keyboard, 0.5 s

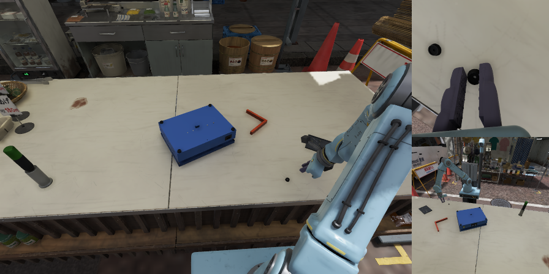R 398 652 466, -33 91 25, 61 0 80, 16. Base. Camera 704, 0 72 70, 100 0 0

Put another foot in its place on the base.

> a109 r23 w26 q21 x5
